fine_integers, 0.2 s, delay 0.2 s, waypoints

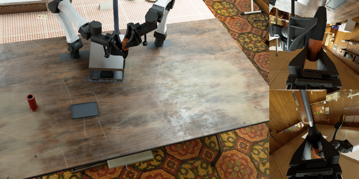R 342 -51 1003, 62 79 0, -79 62 0, 34. L 346 -53 1067, 11 -93 -34, 99 12 0, 34. Camera 1401 -410 2071, -58 25 -78, 29 95 9
34225,-5105,100307,-7082,14536,7090,3384,34555,-5326,106680,13559,15342,-9506,3380

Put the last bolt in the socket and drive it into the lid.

34229,-5108,100307,-7113,14590,7241,2393,34639,-5330,106680,13488,15394,-9493,2402
